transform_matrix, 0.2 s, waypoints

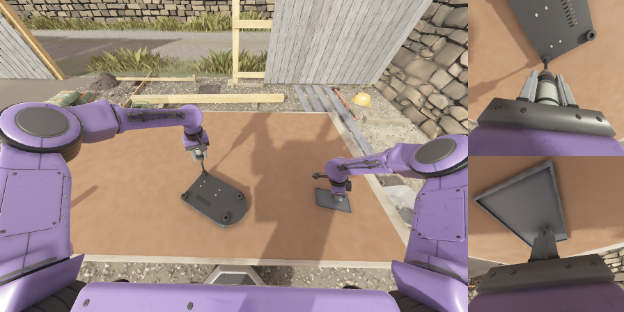R 467 -481 20, -16 -40 -90, 93 -37 0, 2. L 575 162 177, -1 -1 -100, -35 94 0, 34. Base. Camera 127 2 721, 64 1 -77, 2 -100 0
right matrix: 0.339 0.927 -0.159 0.467 0.839 -0.375 -0.396 -0.481 -0.426 0.001 -0.905 0.020; gripper: 0.002
left matrix: -0.938 -0.346 -0.008 0.575 -0.346 0.938 -0.005 0.162 0.009 -0.002 -1.000 0.177; gripper: 0.034
base: 0.000 0.000 0.000

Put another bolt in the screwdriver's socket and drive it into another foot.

right matrix: 0.340 0.927 -0.158 0.466 0.839 -0.375 -0.394 -0.482 -0.425 0.002 -0.905 0.019; gripper: 0.000
left matrix: -0.939 -0.343 -0.007 0.574 -0.343 0.939 -0.005 0.162 0.008 -0.002 -1.000 0.177; gripper: 0.010
base: 0.000 0.000 -0.001
